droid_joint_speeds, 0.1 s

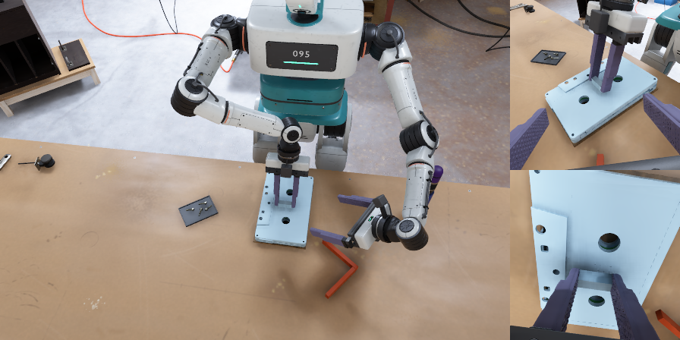R joints 95 10 -117 112 -116 69 -69, 413 -13 54, 34 -1 -94, 2 100 0, 43. L joints 64 22 -46 42 107 -108 80, 506 123 155, -43 -73 -53, -86 51 -1, 128. Torso joints 349. Base. Camera 1151 72 1210, -59 -14 -80, -16 99 -5

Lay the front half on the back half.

[0.00, 0.00, 0.00, 0.00, 0.00, 0.01, 0.00, 0.75, 0.00, 0.01, 0.00, 0.01, 0.00, 0.00, 0.00, 0.00, 0.000, 0.000, 0.000, 0.00]
